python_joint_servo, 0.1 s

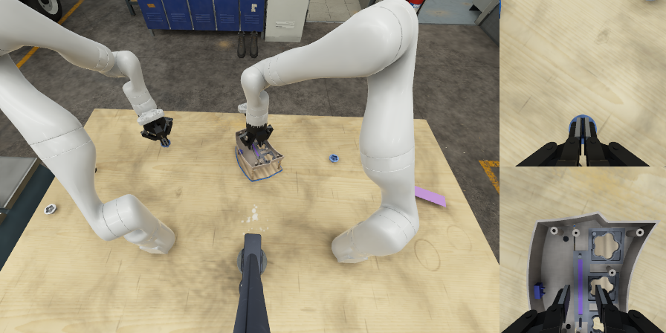R joints 39 37 -4 93 3 50 -20, 427 3 117, 0 1 -100, 42 -91 -1, 36. L joints -30 35 -26 105 11 54 143, 436 382 110, -16 -12 -98, -59 81 0, 3. Camera -93 3 810, 51 2 -86, 5 -100 0
right.servo_j([0.684, 0.638, -0.074, 1.619, 0.048, 0.879, -0.343])
right.gripper.move(0.036)
left.servo_j([-0.523, 0.608, -0.461, 1.833, 0.192, 0.939, 2.496])
left.gripper.move(0.003)

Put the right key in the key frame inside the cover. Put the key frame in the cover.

right.servo_j([0.673, 0.594, -0.075, 1.593, 0.043, 0.948, -0.338])
left.servo_j([-0.457, 0.551, -0.490, 1.794, 0.148, 1.028, 2.415])
left.gripper.move(0.000)
